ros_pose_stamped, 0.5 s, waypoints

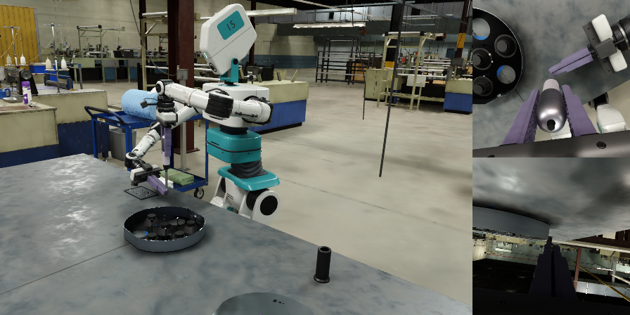R 416 85 835, -27 91 -32, -96 -29 0, 2. L 410 96 1008, 1 0 -100, -9 -100 0, 36. Base. Camera 932 1531 1409, -49 -83 -27, -86 50 3
right_pose: {position: {x: 0.4160, y: 0.0848, z: 0.8349}, orientation: {x: -0.651, y: 0.485, z: 0.468, w: 0.349}}
right_gripper: {position: 0.0016}
left_pose: {position: {x: 0.4102, y: 0.0962, z: 1.0083}, orientation: {x: -0.999, y: 0.047, z: -0.007, w: 0.000}}
left_gripper: {position: 0.0356}
base: {forward: 0.0000, left: 0.0000, turn_left: 0.000}

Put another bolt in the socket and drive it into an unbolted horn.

right_pose: {position: {x: 0.4158, y: 0.0848, z: 0.8350}, orientation: {x: -0.651, y: 0.484, z: 0.468, w: 0.349}}
right_gripper: {position: 0.0000}
left_pose: {position: {x: 0.4109, y: 0.0969, z: 1.0038}, orientation: {x: -0.996, y: 0.084, z: -0.006, w: 0.000}}
left_gripper: {position: 0.0004}
base: {forward: -0.0001, left: 0.0001, turn_left: 0.000}
